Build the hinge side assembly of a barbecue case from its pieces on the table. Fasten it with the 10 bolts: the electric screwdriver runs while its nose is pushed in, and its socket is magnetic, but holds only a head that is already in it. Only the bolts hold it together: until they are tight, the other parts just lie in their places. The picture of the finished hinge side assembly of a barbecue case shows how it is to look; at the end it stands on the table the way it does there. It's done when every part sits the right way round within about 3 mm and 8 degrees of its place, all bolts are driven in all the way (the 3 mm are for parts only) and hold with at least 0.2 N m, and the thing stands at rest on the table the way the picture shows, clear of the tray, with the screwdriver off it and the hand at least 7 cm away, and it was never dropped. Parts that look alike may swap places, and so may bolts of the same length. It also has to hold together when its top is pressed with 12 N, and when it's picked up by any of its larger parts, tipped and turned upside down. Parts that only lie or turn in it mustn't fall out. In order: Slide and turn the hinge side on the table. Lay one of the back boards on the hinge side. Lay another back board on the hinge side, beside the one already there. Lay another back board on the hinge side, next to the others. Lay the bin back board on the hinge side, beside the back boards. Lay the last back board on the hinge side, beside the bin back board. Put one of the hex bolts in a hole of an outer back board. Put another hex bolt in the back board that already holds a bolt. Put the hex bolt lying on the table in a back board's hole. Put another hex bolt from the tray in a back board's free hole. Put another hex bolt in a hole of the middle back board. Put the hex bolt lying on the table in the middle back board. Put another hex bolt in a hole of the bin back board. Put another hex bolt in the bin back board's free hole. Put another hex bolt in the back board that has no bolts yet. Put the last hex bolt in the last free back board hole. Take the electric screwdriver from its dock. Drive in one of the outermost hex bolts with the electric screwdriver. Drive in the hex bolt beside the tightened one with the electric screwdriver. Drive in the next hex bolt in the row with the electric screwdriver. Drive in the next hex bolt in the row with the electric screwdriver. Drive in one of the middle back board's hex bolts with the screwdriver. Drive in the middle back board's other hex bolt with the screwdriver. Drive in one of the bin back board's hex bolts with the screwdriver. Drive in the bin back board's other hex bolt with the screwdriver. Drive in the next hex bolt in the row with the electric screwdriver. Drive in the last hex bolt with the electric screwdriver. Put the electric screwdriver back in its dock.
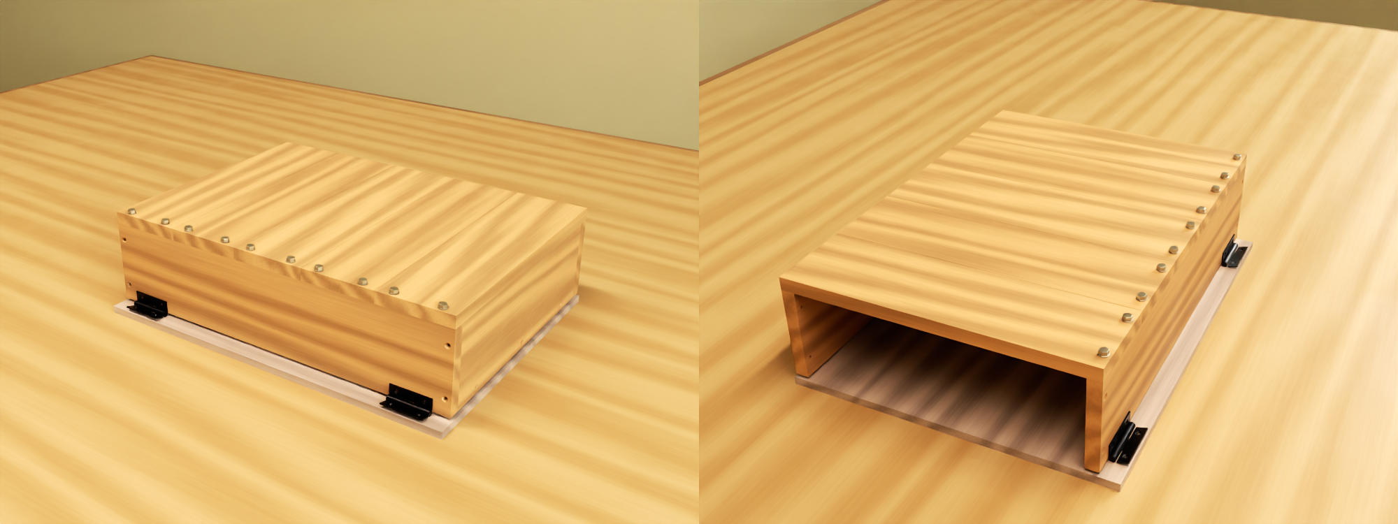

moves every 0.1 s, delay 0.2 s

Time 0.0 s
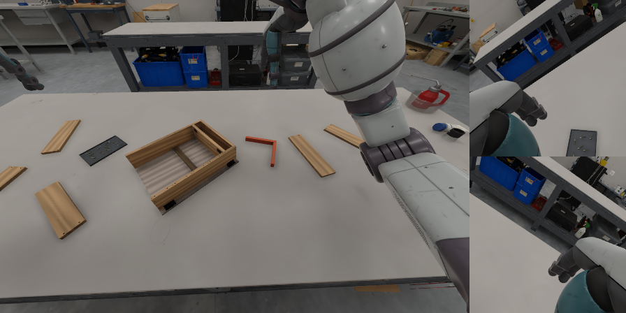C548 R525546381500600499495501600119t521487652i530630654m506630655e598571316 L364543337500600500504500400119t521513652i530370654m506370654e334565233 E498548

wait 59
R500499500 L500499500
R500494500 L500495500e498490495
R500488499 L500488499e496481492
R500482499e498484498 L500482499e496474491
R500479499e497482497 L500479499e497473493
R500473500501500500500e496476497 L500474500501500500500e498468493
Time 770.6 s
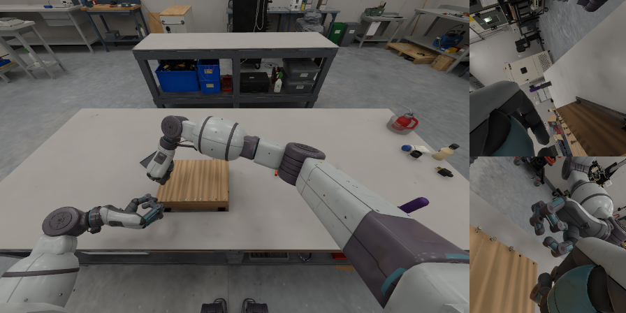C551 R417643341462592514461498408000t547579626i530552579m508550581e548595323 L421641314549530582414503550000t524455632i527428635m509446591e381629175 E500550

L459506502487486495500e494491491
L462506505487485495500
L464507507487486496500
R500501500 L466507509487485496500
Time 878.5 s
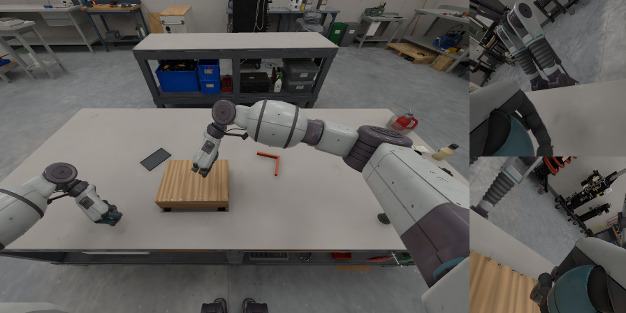C551 R463629342463592514461499408000t547580626i530552579m508550581e594578323 L372669309522596517427504569000t525450633i528433635m509445585e336586217 E500550

hold
R498501500 L501496500501500499500m500500501
R495501500 L503490500502500498500
R490503500 L506479500504500497500
R484504500 L509467500506499496500
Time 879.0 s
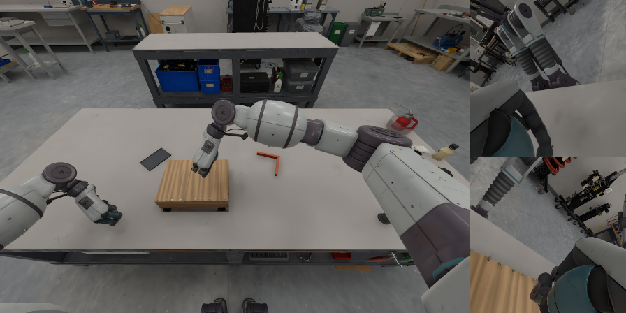C551 R462629342462592514462498408000t547580626i530552579m508550581e593579323 L373667309523596518427504569000t525450633i528433635m509445585e336585216 E500550

R480505499 L511456500507499495500
R477505499 L513451500508499494500
R477506499e480501506 L513450500508499494500
R476505499 L513451500508498493500
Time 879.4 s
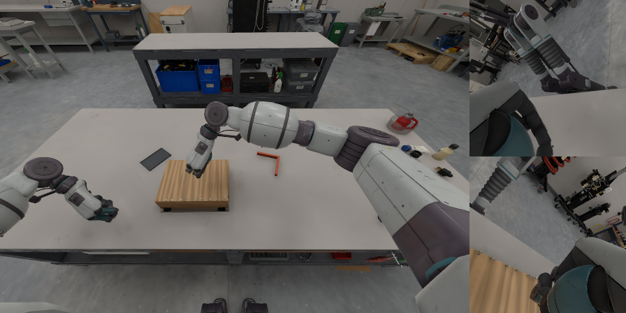C551 R455631342463592514462498408000t547580626i530552579m508550581e586580325 L377651310528592527427502568000t525450633i528433635m509445585e333577210 E500550

R477505500 L514453501509498492500
R476506500 L517455501511498491500e510518478
R477506500 L520458502513498490500
R476504500 L523461502514498489500
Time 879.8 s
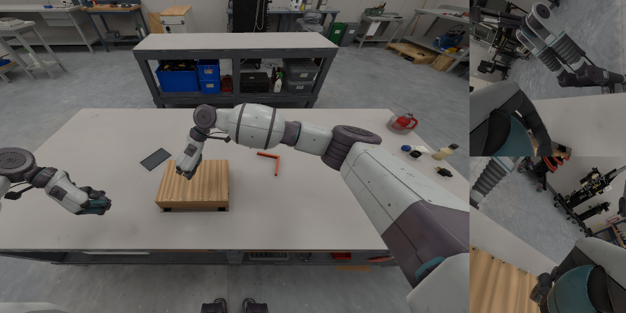C551 R445633341463592514462498408000t547580626i530552579m508550581e577582327 L384631311535585540425500566000t525450633i528433635m509445585e335580201 E500550

R476506499 L524470501515498489500
R476505500 L525479502515498489500
R477506501e479500504 L525492503515498488500e524536481
R477506500 L525502504516498488500
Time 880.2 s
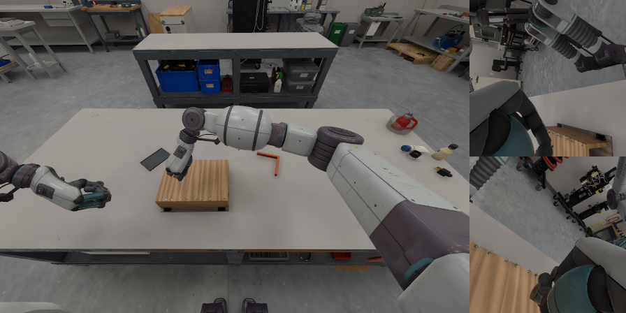C551 R435636341463592514462498408000t547580626i530552579m508550581e568583328 L394618312545569556423498564000t525450633i528433635m509445585e342592193 E500550

R477506501 L524513503516497488500
R476505499 L524523502515497489500
R477505500 L523534502514498490500e539541481
R477505499 L522543502513498491500
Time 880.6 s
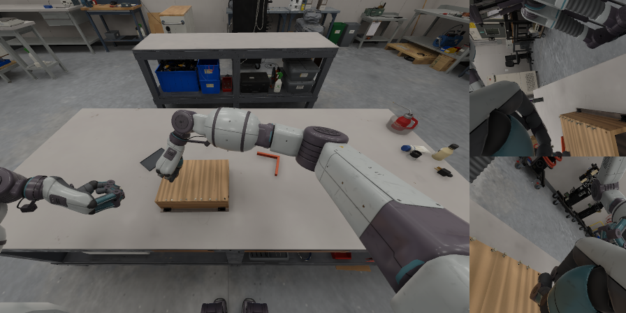C551 R426638341463592514462498408000t547580626i530552579m508550581e558584329 L404620314552548571420497560000t525450633i528433635m509445585e355608185 E500550

R477505500 L521547503512498491500
R477506500e477499500 L519545504510498492500
R476506500 L516539507507498495500
R476505500 L512531508504499498500
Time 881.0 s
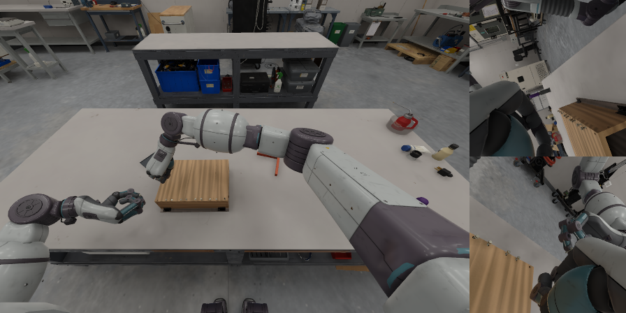C551 R416640341463592514462498408000t547580626i530552579m508550581e549585328 L413637316555528579418497558000t525450633i528433635m509445585e372624180 E500550

R477506500 L509524508
R478506500 L506517507500500500500e503505506
R481505500 L503512505
R487504499 L501507502
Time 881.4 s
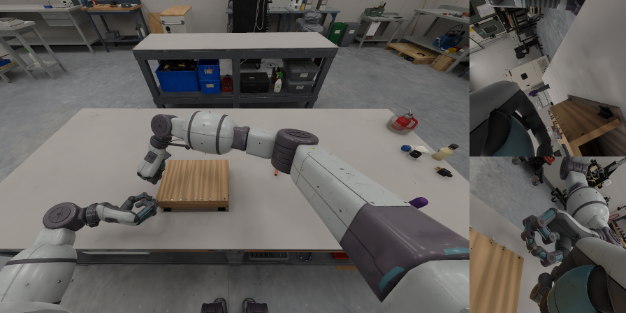C551 R407642341463592514462498408000t547580626i530552579m508550581e539585327 L417648319555524580418496557000t525450633i528433635m509445585e378630183 E500550

R493501499 L500503501
R498501500
hold
hold
